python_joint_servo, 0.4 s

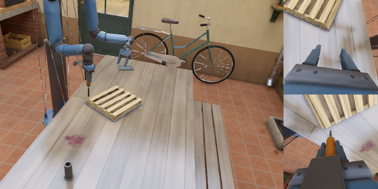R joints 10 -2 112 0 -110 -71, 409 -268 238, 0 0 -100, 88 -48 0, 30. L joints 20 1 92 33 -103 75, 417 215 177, 0 -57 -82, -100 0 0, 60. Torso joints 845. Base. Camera 1265 -1446 1065, -30 79 -54, 90 42 12
right.servo_j([0.167, -0.035, 1.959, 0.000, -1.924, -1.238])
right.gripper.move(0.030)
left.servo_j([0.348, 0.010, 1.597, 0.581, -1.797, 1.304])
left.gripper.move(0.060)
torso.move(0.845)
base.move(0.000, 0.000, 0.000)

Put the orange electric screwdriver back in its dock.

right.servo_j([0.168, -0.034, 1.959, 0.001, -1.927, -1.239])
right.gripper.move(0.001)
left.servo_j([0.344, 0.010, 1.600, 0.577, -1.797, 1.308])
base.move(0.022, -0.084, 0.000)
